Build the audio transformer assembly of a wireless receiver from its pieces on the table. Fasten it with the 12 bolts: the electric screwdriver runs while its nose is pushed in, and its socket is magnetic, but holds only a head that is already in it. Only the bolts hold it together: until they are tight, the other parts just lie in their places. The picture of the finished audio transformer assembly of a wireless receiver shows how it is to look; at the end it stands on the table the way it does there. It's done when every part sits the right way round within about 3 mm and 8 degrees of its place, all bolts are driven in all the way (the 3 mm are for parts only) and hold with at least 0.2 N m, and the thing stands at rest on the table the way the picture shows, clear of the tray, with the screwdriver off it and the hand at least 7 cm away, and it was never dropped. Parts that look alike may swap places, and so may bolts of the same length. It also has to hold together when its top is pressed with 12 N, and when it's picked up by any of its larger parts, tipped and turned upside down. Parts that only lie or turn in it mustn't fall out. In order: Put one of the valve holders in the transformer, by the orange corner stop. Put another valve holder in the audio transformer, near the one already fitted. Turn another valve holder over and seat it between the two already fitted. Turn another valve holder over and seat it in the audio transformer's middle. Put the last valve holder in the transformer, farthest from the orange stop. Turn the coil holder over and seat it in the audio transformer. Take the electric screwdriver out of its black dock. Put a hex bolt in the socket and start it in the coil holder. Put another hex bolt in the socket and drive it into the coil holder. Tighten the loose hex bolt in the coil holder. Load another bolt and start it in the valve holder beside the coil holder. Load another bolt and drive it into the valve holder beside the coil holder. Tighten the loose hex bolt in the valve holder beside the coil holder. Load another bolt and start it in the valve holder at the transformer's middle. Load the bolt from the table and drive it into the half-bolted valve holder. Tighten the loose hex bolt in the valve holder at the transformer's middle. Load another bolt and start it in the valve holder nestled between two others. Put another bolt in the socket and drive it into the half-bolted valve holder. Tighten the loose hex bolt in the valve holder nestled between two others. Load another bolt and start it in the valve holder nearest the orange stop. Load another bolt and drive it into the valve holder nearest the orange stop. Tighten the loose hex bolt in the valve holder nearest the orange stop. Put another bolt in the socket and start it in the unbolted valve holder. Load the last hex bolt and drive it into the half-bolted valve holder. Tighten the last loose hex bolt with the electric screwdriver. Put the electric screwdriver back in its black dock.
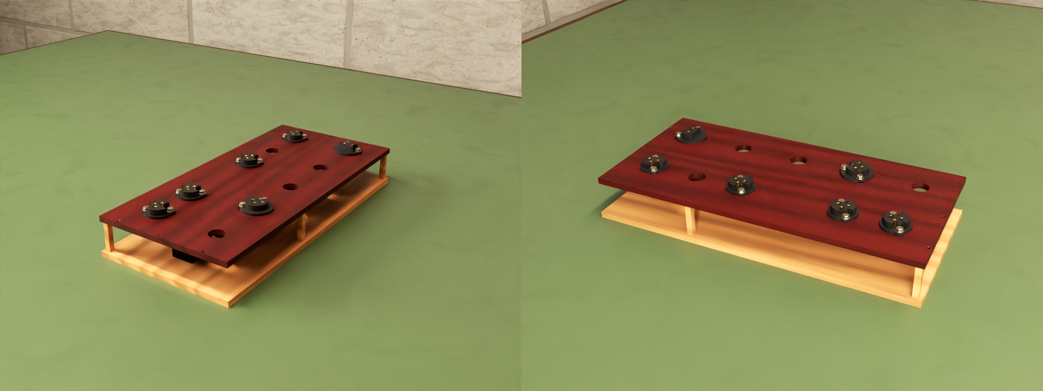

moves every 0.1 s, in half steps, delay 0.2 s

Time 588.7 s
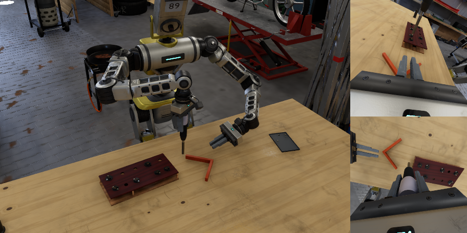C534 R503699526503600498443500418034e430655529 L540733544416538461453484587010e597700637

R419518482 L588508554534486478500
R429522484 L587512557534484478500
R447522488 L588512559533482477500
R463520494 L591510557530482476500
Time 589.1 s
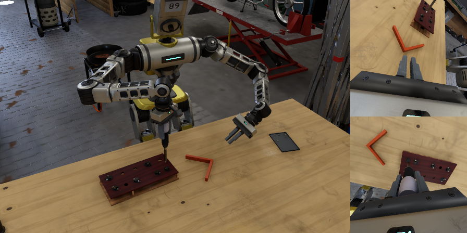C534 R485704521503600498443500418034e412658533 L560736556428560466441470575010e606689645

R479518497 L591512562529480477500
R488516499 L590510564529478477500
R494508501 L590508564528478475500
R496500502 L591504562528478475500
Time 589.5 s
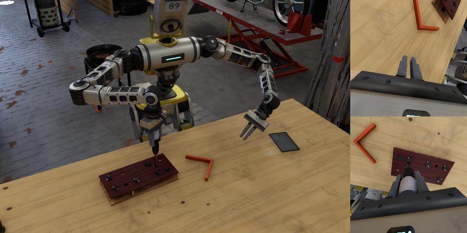C534 R477710518503600498443500418034e405661536 L580740568444579474425466557010e609680653

R497496504 L590502558525476474500
L589504556524474472500
L590504560522474473500
L590502562520474472500
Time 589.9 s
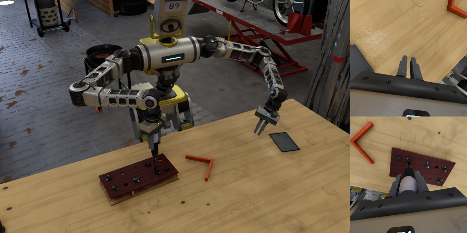C534 R476713518503600498443500418034e405662536 L600743581463592484411471536010e610673660

L588506559517476471500
L582512553515478472500
L567520545513480478500
L550526533509484482500
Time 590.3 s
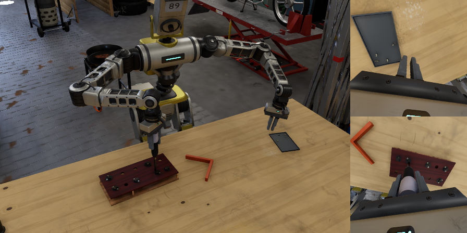C534 R476713518503600498443500418034e405662537 L620746593485599494402486514010e610670664

L530528521504490489500
L515526512502496495500
L505518506
L499510503499500498500
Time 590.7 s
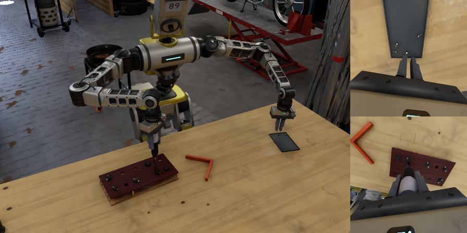C534 R476713518502600498443500418034e405662536 L631752600498600500400498502010e610671664

L497502504
hold
hold
hold
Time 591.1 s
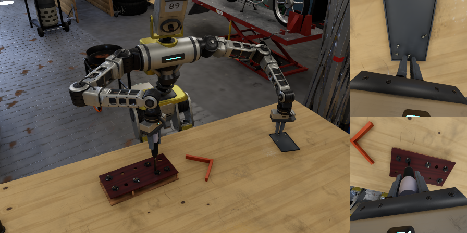C534 R476713518502600498443500418034e405662536 L632757601499600501400499501010e610673663

hold
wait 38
L498492501
L497494499
L498494496
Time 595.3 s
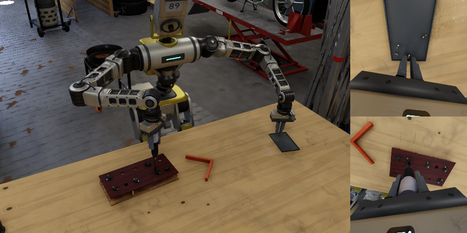C534 R476713518502600498443500418034e405662536 L633757601500600501400500501010e610672663

L497494495
R496492506 L498494492499502498500
L497496495
L499498498
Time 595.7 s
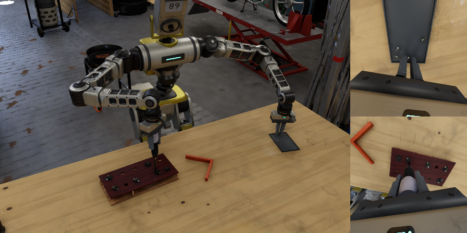C534 R476713518502600498443500418034e405662536 L632757599500600501400500501010e610673662

R496492504 L498500501
R496494504 L499500503
R496496506 L498500505
R496502506 L497498504
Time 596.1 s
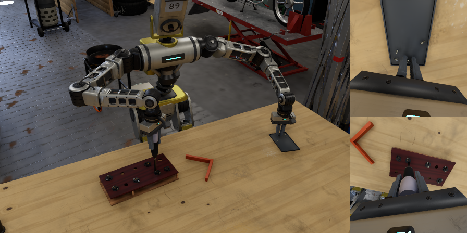C534 R476713518503600498443500418034e404662537 L633758597500600501400500502010e610675660

R496506506 L497496504
R496506506
R496492506
hold
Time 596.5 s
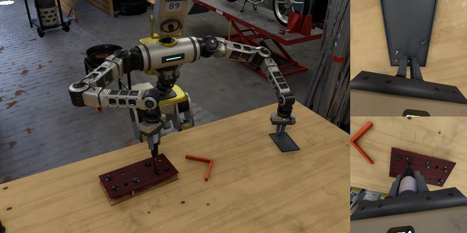C534 R476714518503600498443500418034e404662537 L633759598500600501400500502010e610675660

hold
hold
hold
hold
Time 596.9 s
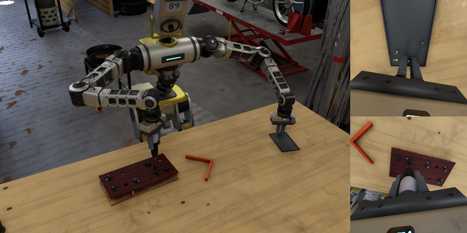C534 R476713518503600498443500418034e404662537 L633759598500600501400500502010e610675660

hold
hold
hold
hold
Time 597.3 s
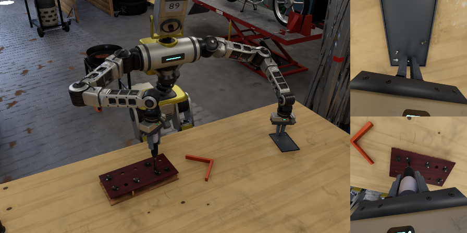C534 R476713518503600498443500418034e404662537 L633759598500600501400500502010e610675660

hold
hold
hold
hold
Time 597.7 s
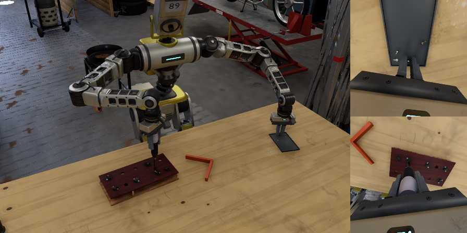C534 R476713518503600498443500418034e404662537 L633759598500600501400500502010e610675660

hold
hold
hold
hold
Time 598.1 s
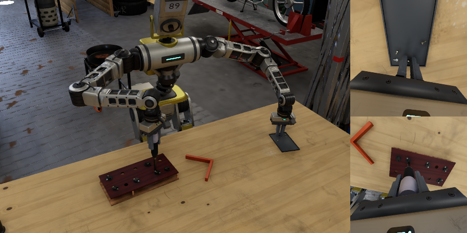C534 R476713518503600498443500418034e404662537 L633759598500600501400500502010e610675660

R498494505
hold
hold
hold
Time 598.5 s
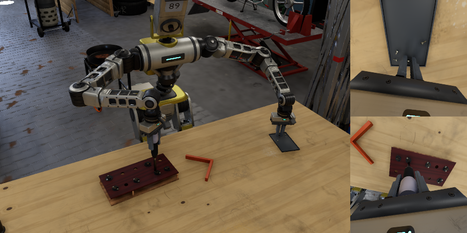C534 R476714518502600499443500418034e404662537 L633759598500600501400500502010e610675660

hold
hold
hold
hold
